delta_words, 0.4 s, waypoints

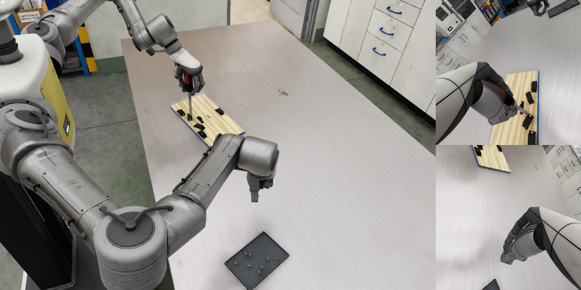R 108 717 572, 0 98 -20, 29 19 94, 0, tips 19 44 122, 20 56 123, 7 48 69, -11 46 62. L -106 642 1004, -5 100 1, -92 -4 38, 19, tips 15 -31 134, 20 -67 135, 4 -66 133, -11 -46 60. Base. Camera 794, 0 67 74, 100 0 0

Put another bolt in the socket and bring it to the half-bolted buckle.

R left 7 down 9 away 42 tipaway 9 ccw 24 tipright 10t498504498i501496498m500500500r500499500 L right 20 up 15 near 15 tipnear 2 ccw 2 tipleft 2 close 14t496456479i502526489m501515493r500501500
